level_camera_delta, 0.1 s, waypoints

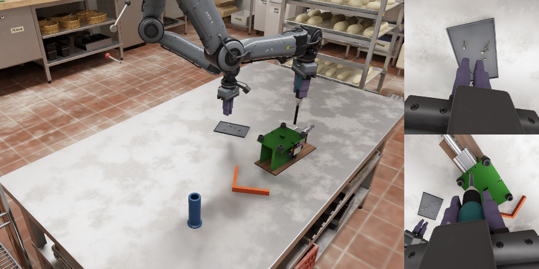R 374 571 1216, 1 100 0, 26 0 -97, 34. L 122 763 1409, 0 100 0, 69 0 72, 10. Base. Camera 1616, 1 53 85, 100 -1 0

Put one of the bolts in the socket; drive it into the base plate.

R500499501500500500490 L478535497501481500501 B500500500
